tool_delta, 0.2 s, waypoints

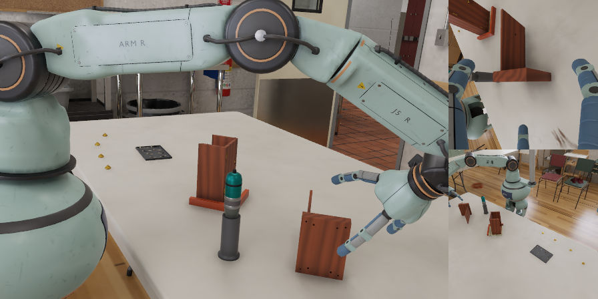R 272 345 731, -39 71 59, 43 70 -56, 142, tips 0 -82 147, 71 41 147, -72 41 147. Base. Camera 494, 2 29 96, 100 -6 0

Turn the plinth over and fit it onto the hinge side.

R491506506514511503500t500499500i500500500m500500500 B500500500
